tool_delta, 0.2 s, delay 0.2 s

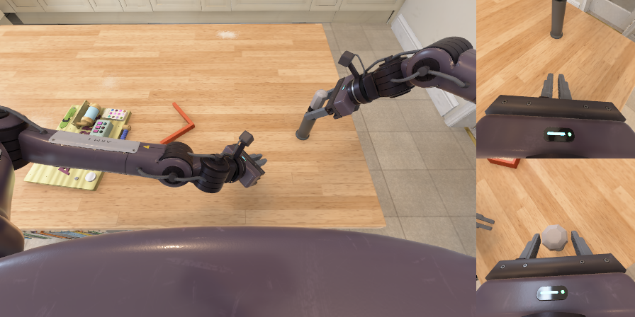R 222 487 426, -53 79 30, 49 0 87, 62. L 64 551 286, 58 65 49, 64 0 -77, 10. Base. Head 0 62. Camera 627, 0 88 47, 100 0 0

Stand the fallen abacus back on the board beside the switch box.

R500500494 L500500500500500500501 B500500500 E500499
